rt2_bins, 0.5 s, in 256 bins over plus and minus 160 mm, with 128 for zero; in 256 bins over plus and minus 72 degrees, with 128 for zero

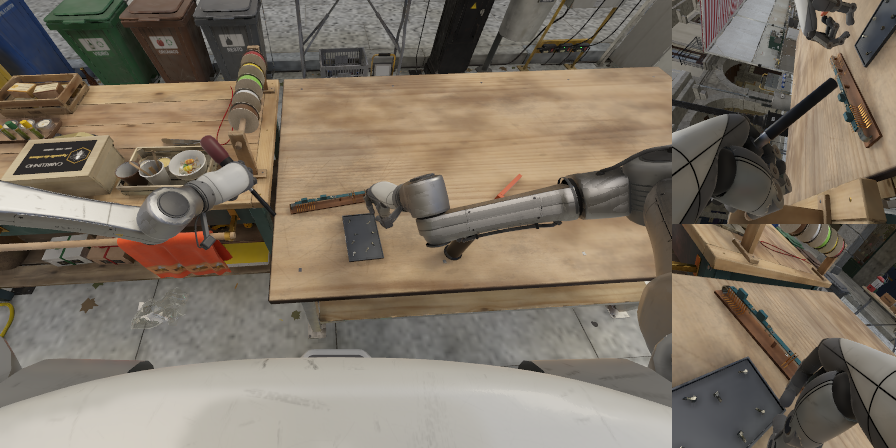R 543 -111 40, 0 0 -100, 86 51 0, 2, tips 18 37 122, 19 64 124, 7 47 80, -11 44 71. L 575 231 146, 68 13 -72, -46 84 -28, 0, tips 23 -69 112, 22 -45 68, 6 -43 69, -11 -41 63. Base. Head 0 58. Camera 124 1 674, 53 0 -85, 0 -100 0

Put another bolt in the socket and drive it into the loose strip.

0 128 128 128 128 128 128 251 128 128 128 128 128 128 128 128 128 128 128 128 137 81 90 104 146 113 255 128 128 128 128 128 128 128 128 128 128 128 128 128 128 128 128 128
